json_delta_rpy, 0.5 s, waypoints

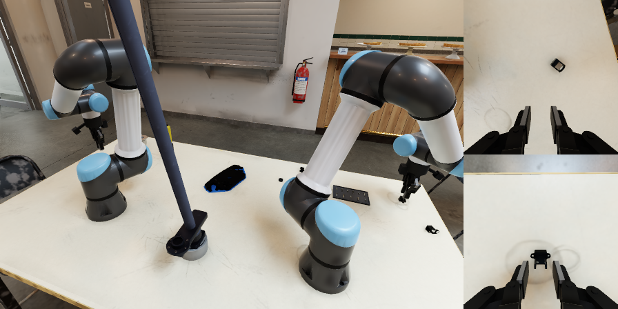R 534 -737 53, 0 0 -100, -100 0 0, 32. L 316 670 132, 1 1 -100, 44 90 1, 26. Camera -506 -309 682, 83 28 -48, 33 -94 1

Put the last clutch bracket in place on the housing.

{"right": {"position": {"x": 0.5, "y": -0.3, "z": -18.4}, "rotation": {"roll": -0.1, "pitch": -0.1, "yaw": 0.0}}, "left": {"position": {"x": 0.0, "y": 0.1, "z": 0.0}}}
